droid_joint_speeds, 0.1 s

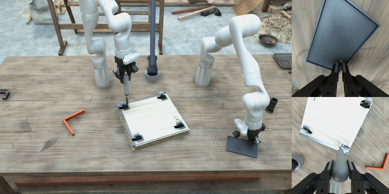R joints 17 4 -18 115 1 59 7, 312 -152 1004, 2 3 -100, 68 -73 0, 34. L joints -5 48 7 90 12 42 80, 562 488 791, -4 24 -97, -98 -18 0, 8. Camera 1311 -56 1812, -73 1 -69, 1 100 0

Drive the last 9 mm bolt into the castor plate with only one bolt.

[0.01, -0.03, -0.01, 0.03, -0.01, 0.00, -0.01, 0.71, 0.00, 0.00, 0.00, 0.00, 0.00, 0.00, 0.00, 0.89]
